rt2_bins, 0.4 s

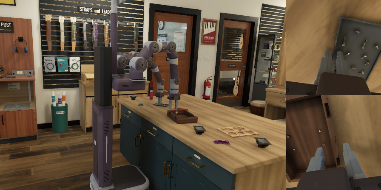R 403 -153 101, 0 0 -100, -98 20 0, 38. L 536 297 24, 0 1 -100, 83 56 0, 10. Base. Camera -617 -1671 554, 43 88 -19, 90 -43 3

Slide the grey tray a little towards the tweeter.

0 128 128 128 128 128 128 153 128 128 122 128 128 128 227 128 128 128
